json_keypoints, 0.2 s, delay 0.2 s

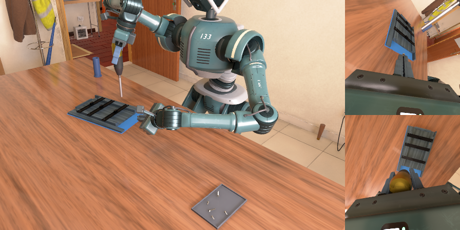R 461 -91 296, 23 -24 -94, -71 -70 0, 37. L 458 49 92, -7 -91 -41, -82 -18 55, 2. Base. Camera 1020 808 647, -60 -63 -50, -73 68 2
{"right": {"points": [433.2, -63.0, 409.7, 481.3, -71.2, 296.5, 440.7, -111.3, 296.5]}, "left": {"points": [466.7, 157.8, 141.6, 449.0, 47.0, 97.8, 466.6, 51.0, 86.0]}, "base": [0.0, 0.0, 0.000]}

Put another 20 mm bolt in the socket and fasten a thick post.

{"right": {"points": [435.0, -56.7, 411.7, 469.6, -78.6, 298.5, 455.1, -92.4, 298.5]}, "left": {"points": [467.5, 78.0, 123.0, 448.3, -39.2, 102.8, 468.4, -40.2, 99.7]}, "base": [0.0, -0.1, 0.000]}
